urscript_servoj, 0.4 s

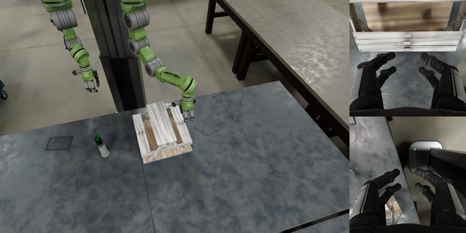R joints -29 -68 71 114 112 158 -41, 236 -105 983, 0 2 -100, -100 -3 0, 32, tips 19 -24 147, 18 24 147, -18 24 147, -18 -24 146. L joints 40 -4 53 61 55 -141 30, 417 481 926, 0 1 -100, -97 -25 0, 54, tips 18 35 147, 18 -34 146, -18 -35 146, -18 35 147. Torso joints 772. Base. Camera 1208 404 1909, -62 1 -78, 0 100 0
servoj([-0.5134, -1.1801, 1.2347, 1.9876, 1.9497, 2.7658, -0.7170]) # right
rq_move(190) # right
set_thumb([0.019, -0.024, 0.147]) # right
set_index([0.018, 0.024, 0.147]) # right
set_middle([-0.018, 0.024, 0.147]) # right
set_ring([-0.018, -0.024, 0.146]) # right
servoj([0.6977, -0.0744, 0.9262, 1.0704, 0.9562, -2.4685, 0.5165]) # left
rq_move(146) # left
set_thumb([0.018, 0.035, 0.147]) # left
set_index([0.018, -0.034, 0.146]) # left
set_middle([-0.018, -0.035, 0.146]) # left
set_ring([-0.018, 0.035, 0.147]) # left
set_torso([0.772])
set_base([0.000, 0.000, 0.0000])

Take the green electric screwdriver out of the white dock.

servoj([-0.5122, -1.1394, 1.1749, 2.0044, 1.9597, 2.7556, -0.7082]) # right
set_thumb([0.019, -0.024, 0.146]) # right
set_index([0.018, 0.025, 0.146]) # right
servoj([0.5515, -0.2033, 1.1503, 1.0313, 1.0643, -2.6034, 0.4788]) # left
rq_move(130) # left
set_thumb([0.018, 0.039, 0.147]) # left
set_index([0.018, -0.039, 0.146]) # left
set_middle([-0.018, -0.039, 0.146]) # left
set_ring([-0.018, 0.039, 0.146]) # left
set_torso([0.780])
set_base([0.000, 0.000, 0.0001])
